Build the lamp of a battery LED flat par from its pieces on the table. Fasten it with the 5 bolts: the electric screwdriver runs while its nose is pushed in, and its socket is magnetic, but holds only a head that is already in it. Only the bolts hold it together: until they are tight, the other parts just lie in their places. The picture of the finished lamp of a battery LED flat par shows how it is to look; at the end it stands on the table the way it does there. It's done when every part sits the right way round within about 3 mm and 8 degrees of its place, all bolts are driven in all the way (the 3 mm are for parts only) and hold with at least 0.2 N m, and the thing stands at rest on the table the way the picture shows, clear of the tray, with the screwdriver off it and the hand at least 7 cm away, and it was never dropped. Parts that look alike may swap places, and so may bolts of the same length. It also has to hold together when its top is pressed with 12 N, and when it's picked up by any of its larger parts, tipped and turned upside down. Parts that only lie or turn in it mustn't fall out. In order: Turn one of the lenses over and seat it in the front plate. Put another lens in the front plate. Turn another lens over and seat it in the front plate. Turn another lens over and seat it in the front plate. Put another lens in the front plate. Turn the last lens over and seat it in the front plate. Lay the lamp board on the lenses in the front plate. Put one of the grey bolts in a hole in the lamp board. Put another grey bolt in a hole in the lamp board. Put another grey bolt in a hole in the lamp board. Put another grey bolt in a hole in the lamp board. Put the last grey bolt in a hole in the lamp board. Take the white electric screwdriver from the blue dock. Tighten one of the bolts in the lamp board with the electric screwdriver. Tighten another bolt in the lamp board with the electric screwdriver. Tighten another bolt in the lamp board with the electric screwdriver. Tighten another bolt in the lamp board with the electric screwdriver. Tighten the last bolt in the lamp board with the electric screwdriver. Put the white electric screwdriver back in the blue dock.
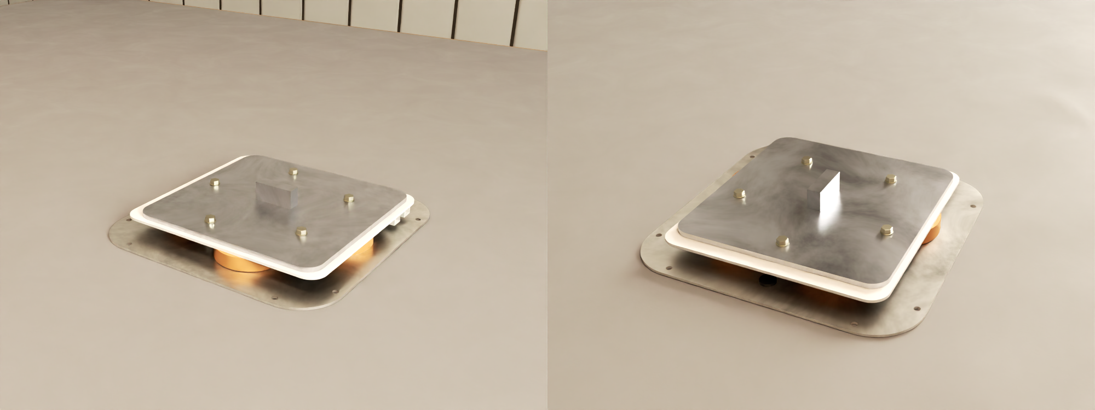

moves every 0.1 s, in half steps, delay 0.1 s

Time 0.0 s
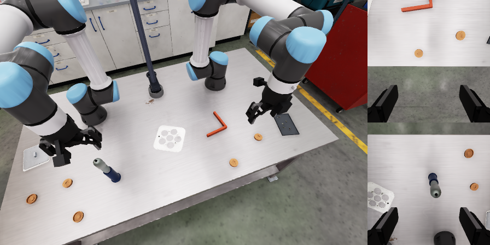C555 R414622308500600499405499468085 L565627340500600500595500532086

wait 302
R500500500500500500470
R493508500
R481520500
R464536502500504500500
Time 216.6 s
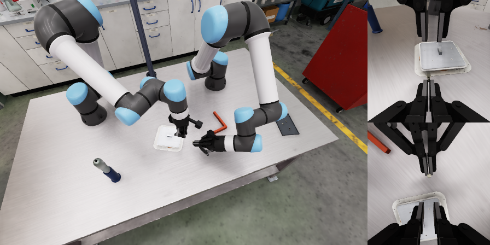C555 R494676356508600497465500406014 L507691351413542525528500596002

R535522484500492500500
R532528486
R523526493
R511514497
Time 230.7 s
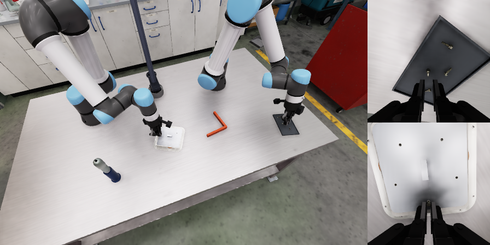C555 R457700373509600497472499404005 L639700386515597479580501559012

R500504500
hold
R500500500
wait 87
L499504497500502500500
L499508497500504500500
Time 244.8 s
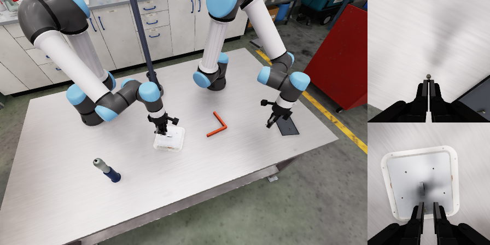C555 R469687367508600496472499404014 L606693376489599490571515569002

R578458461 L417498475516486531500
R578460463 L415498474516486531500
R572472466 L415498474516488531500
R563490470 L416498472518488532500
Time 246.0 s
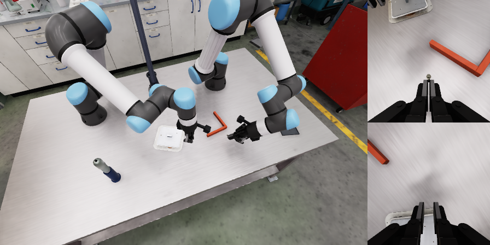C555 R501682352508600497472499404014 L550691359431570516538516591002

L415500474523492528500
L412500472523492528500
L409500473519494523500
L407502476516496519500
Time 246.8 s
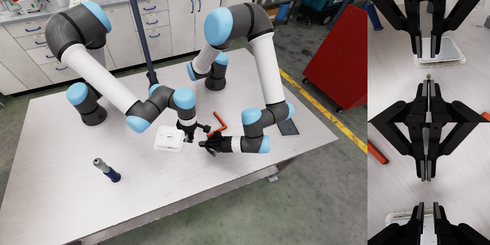C555 R501682352509600497472499404014 L513690350413543526529500596002

L480500506
hold
hold
hold
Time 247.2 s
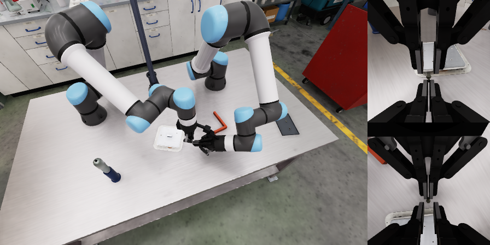C555 R501682352509600497472499404014 L507690351413542525528501596002

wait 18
R500504500
R502508501
R502510501
R500508500
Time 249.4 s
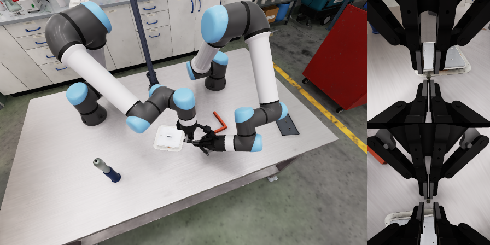C555 R501683352509600497472499404014 L507690351413542525528501596002

R500506500
R500504500
R500504500
R500502500500500500486
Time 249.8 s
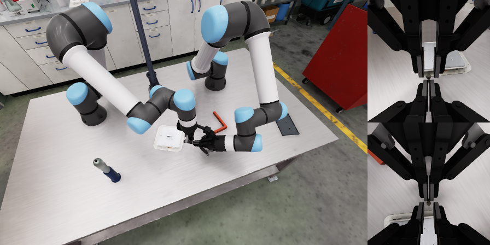C555 R502684353509600497472499404014 L507690351413542525528501596002

hold
hold
hold
hold
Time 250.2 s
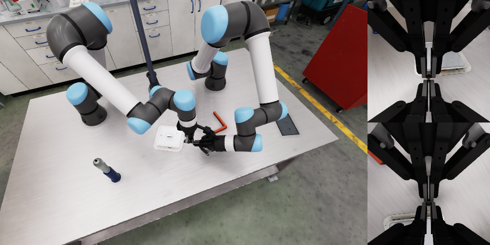C555 R502685353509600497472499404005 L507690351413542525528501596002

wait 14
L498500499500500500514
L498500499500500500510
L500500500
hold
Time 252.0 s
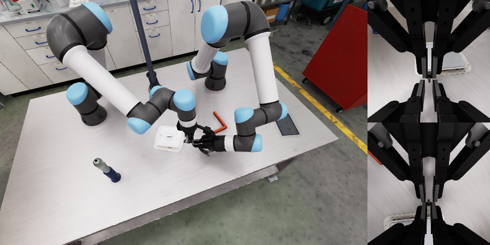C555 R502685353509600497472499404005 L507690351413542525528501596017

hold
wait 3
R500494500 L508500498
R496482502 L523502493
R487480506 L542502488
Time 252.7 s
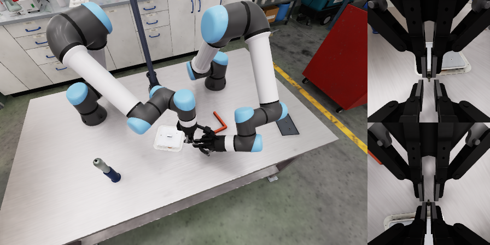C555 R502684353509600497472499404005 L507690351413542525528501596016

R472492511 L565500486
R455510517 L581500490498502499496
R438524525 L585500498490504497500
R431532528 L585500507482506496500
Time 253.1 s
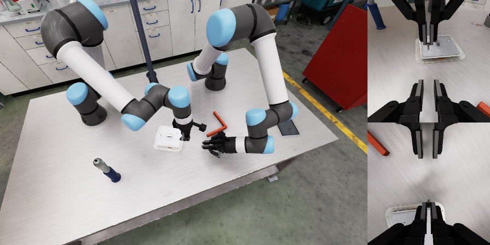C555 R495683355509600497472499404005 L521691348413543525528501596011

R429534529 L580500511475510494500
R438536525 L571502515470512491500
R458538519 L562502517470512489500
R476536509 L558502516470514489500
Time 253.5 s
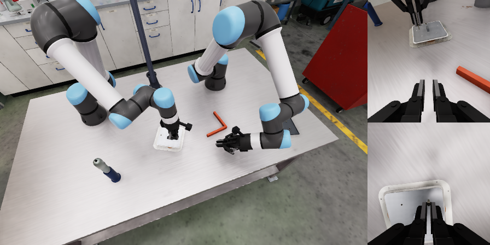C555 R481690361509600497472499404005 L538691351416551521534517593012

R489532503 L555502513470516489500
R497522501 L557502514470516489500
R500510500 L557500514471516490500
L557500514472516488500
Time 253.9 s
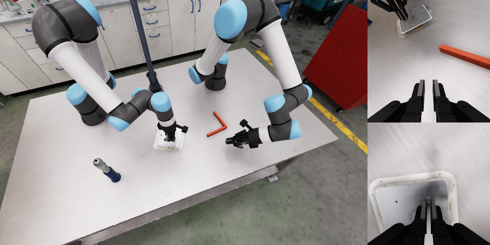C555 R477697362509600497472499404005 L551691354423561517545534582012

L559502515471516487500
L557502514472518488500
L557500514473518486500
L556500515473518486500
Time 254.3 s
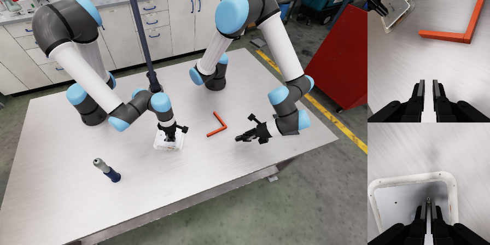C555 R477697362509600497472499404005 L564692357430571511558546567012

L557500514473520486500
L557502514476520485500
L557500514476520485500
L557502514476520485500
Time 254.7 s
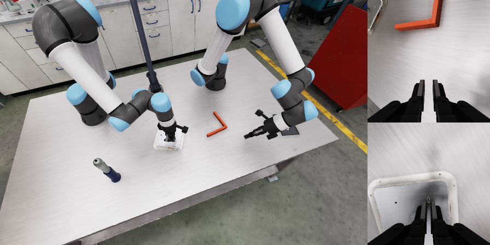C555 R477697362509600497472499404005 L577692361439579506572551548012

L557502514477520484500
L560500513477522484500
L559500515477522484500
L557502514480522483500
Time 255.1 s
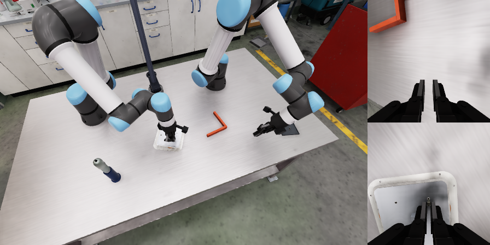C555 R477697362509600497472499404005 L590692364449586499583549526012

L557500514481522481500
L557500514480522483500
L560500513481522481500
L560500513481524481500
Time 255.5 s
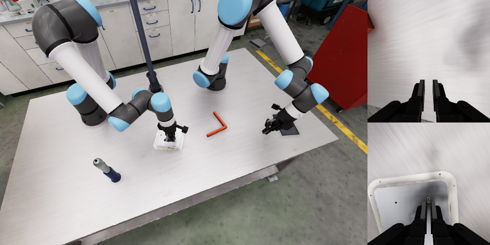C555 R477697362509600497472499404005 L603692367460591493591541504012

L558500512482524480500
L557502514484524481500
L557502514484524481500
L559502515485522479500
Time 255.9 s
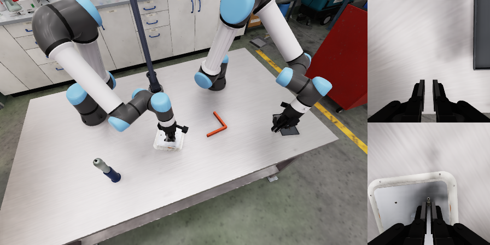C555 R477697362509600497472499404005 L616692370471595487595526482012

L561502516486522480500
L565502516488522481500
L572502516488522481500
L568508515490516485500
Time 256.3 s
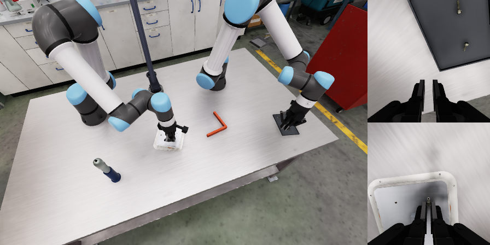C555 R477697362509600497472499404005 L629692373482596480593510464012

L555522513495508490500
L537532508499504495500
L517534506499502497500
L504526500
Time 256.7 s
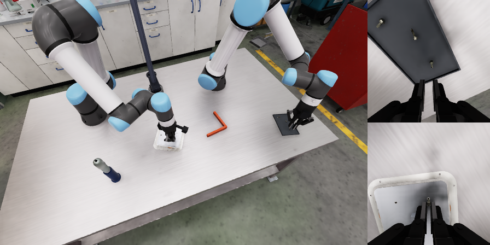C555 R477697362509600497472499404005 L641697376488597477590501455012

hold
hold
hold
hold
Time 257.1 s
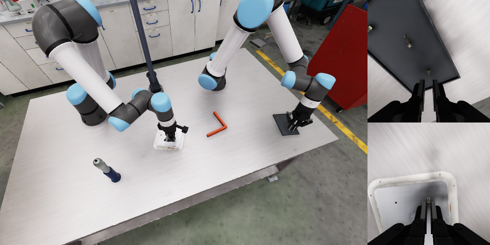C555 R477697362509600497472499404005 L642700376488597477589500455012

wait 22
R500502500
hold
R499504502
R499504502
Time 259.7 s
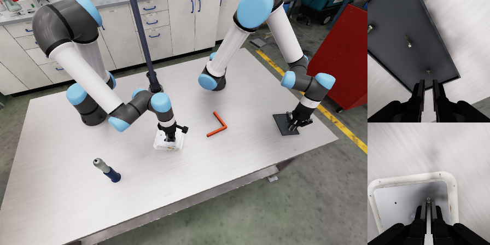C555 R477697362509600497472499404005 L642700376489597477589500455012

R500504500
hold
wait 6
R500502500
R500504500
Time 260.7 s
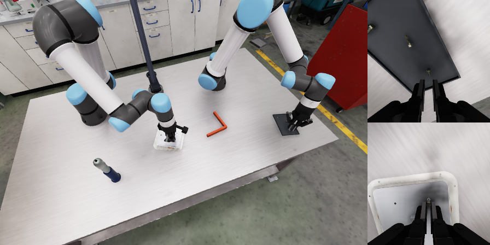C555 R477698362509600497472499404005 L642700376489597477589500455012

R500504500
R500504500
R500504500
R500504500
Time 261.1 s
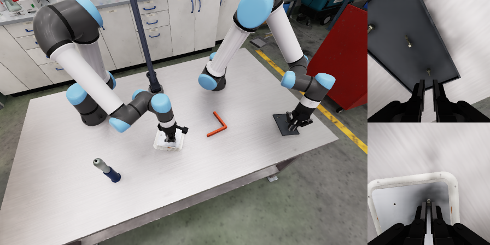C555 R477699362509600497472499404005 L642700376489597477589500455012

R500504500
hold
R500502500
R500502500
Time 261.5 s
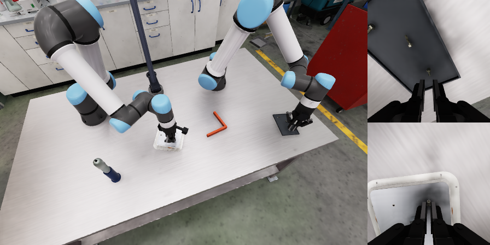C555 R477700362509600497472499404005 L642700376489597477589500455012

R500504500
hold
R500500500
hold
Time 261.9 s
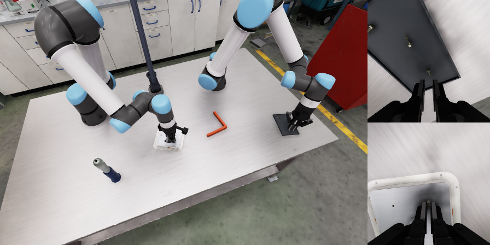C555 R477700362509600497472499404005 L642700376489597477589500455012

hold
hold
hold
hold
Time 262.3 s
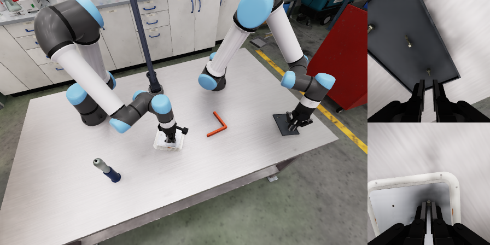C555 R477700362509600497472499404005 L642700376489597477589500455012

hold
hold
hold
hold
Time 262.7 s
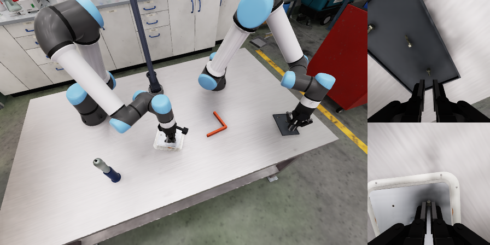C555 R477700362509600497472499404005 L642700376489597477589500455012

hold
hold
hold
hold
hold
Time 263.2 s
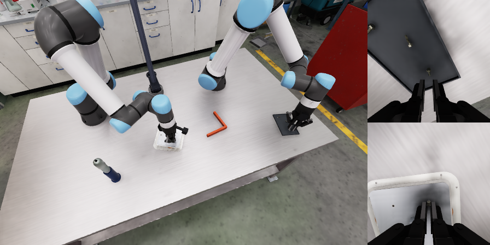C555 R477700362509600497472499404005 L642700376489597477589500455012

hold
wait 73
L500500500500498500500
L502502501500488500500
L502506501500480500500
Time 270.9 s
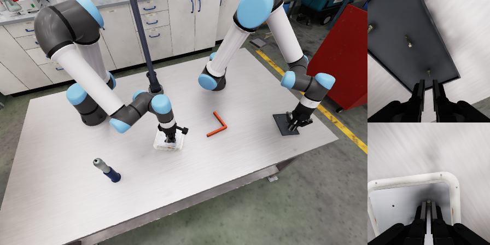C555 R477700362509600497472499404005 L642700376489597477590500457012

L502508501500486500500
L503508499500494500500
L500508500
L500508500
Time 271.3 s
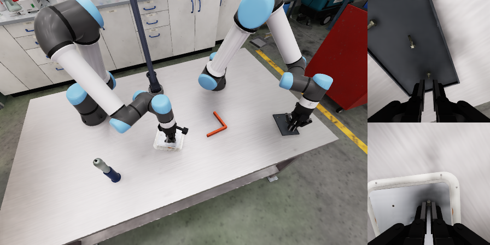C555 R477700362509600497472499404005 L643702376491597476594500465012

L500506500
L500504500
L500504500
L500504500
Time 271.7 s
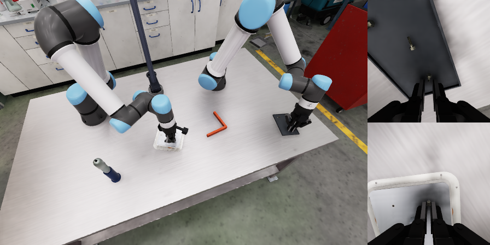C555 R477700362509600497472499404005 L642703377491597476594500465012

L500504500
hold
L500504500
hold
L500500500
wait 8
L500502500500500500494
L500502500500500500494
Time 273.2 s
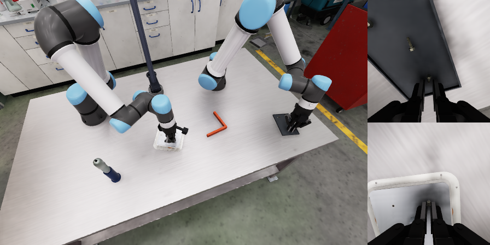C555 R477700362509600497472499404005 L642703377491597476594500465012

L500502500500500500495
hold
hold
hold
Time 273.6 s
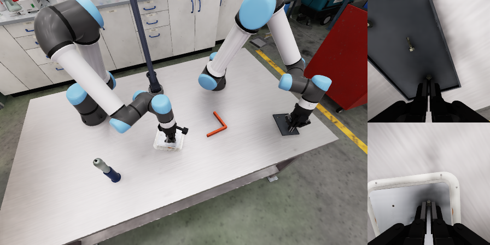C555 R477700362509600497472499404005 L643703376491597476594500465002

hold
hold
hold
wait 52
R500500500500500500514 L500500500
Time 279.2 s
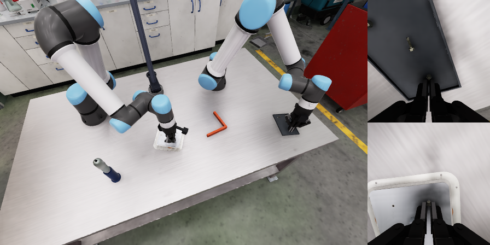C555 R477700362509600497472499404005 L643703376491597476594500465002

R500500500500500500513 L498486499
L497468498
L483452494500498500500
R500498500 L463450492502496504500
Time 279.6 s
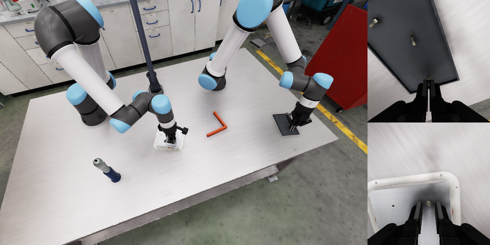C555 R477700362509600497472499404019 L642699376491597476594500465002

R501484498 L440464487505492510500
R504468498500500500495 L423484484510486515500
R513452494 L422496483512480519500
R529438487 L425498485514478520500
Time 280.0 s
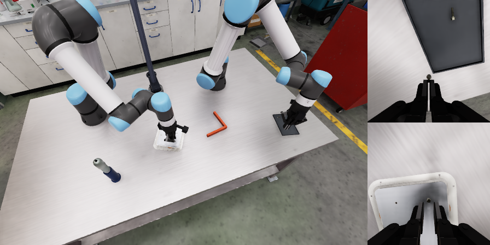C555 R478696362509600497472499404014 L628692373485597479596509474002

R547428480 L431498486514478523500
R558430477 L434498486514476523500
R562444475 L437500485517476522500
R559460475 L438498486518476520500
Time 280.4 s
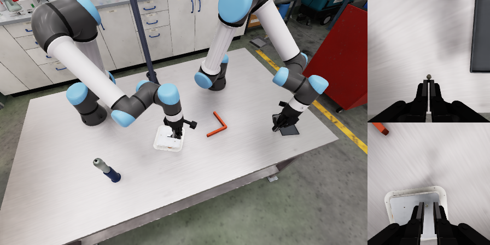C555 R489681358509600496472499404014 L613692370473595486596526493002

R551488477 L437498488518478520500
R544514482 L436500487518478520500
R533526487 L437500488520478521500
R521524492 L437500488521478520500
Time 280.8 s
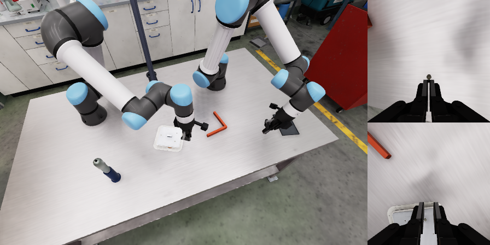C555 R499680353508600497472499404014 L598692367461592494591540515002

R511514497 L438500486522478518500
L437500485522478518500
L437498485522478518500
L436498487522478518500
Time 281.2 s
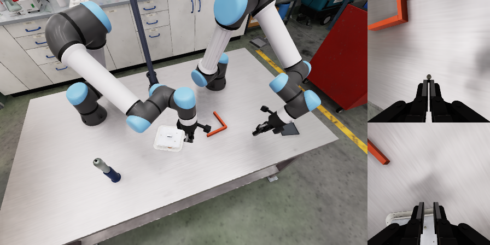C555 R502682353508600497472499404014 L585692364449586501580547537002

L436498487523480516500
L438500486526480516500
L438500486526480516500
L437500485526482516500
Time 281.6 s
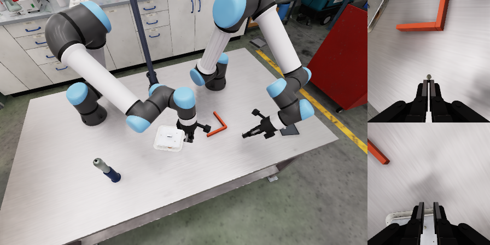C555 R501682353509600497472499404014 L570692361439579508567547557002

L437498485526482516500
L436500487526482516500
L437498488527482514500
L437500488529482513500
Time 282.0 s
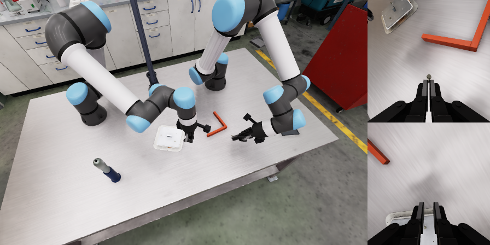C555 R501682353509600497472499404014 L556691357429570513554540574002

L437498485529484513500
L437498485529486513500
L438498486529486513500
L438500486529486513500
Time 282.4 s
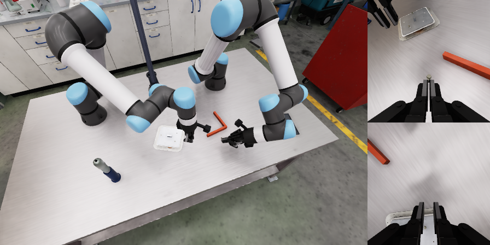C555 R501682353509600497472499404014 L542691354422559519541526588002

L434498486529486513500
L428498484530488511500
L423498484527490509500
L418500488521492508500
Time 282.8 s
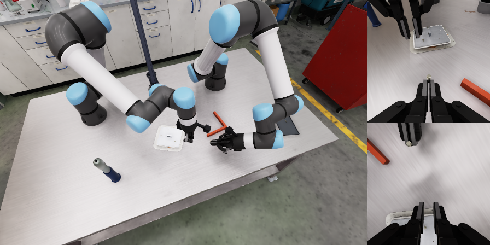C555 R501682353509600497472499404014 L527691351415547524531508595002

L421500494513494506500
L428500503
L445498509
L464498509
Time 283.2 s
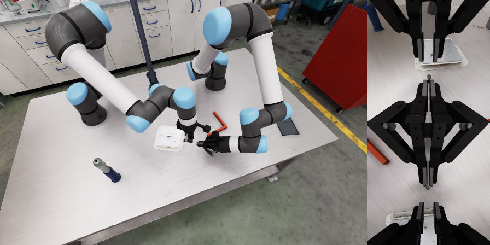C555 R502682353509600497472499404014 L510691350413542525528500596002

L482500506
L495500501
L500500500500500500500
hold
L500500500
hold
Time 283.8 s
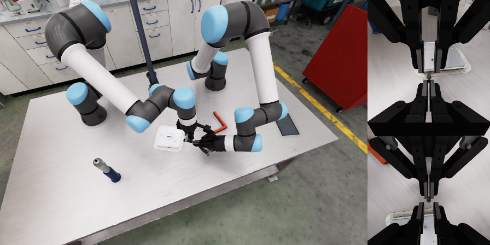C555 R501682353509600497472499404014 L507690351413542525528501596002

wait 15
R498502499
R498504499
R500506500
R500508500
R500508500
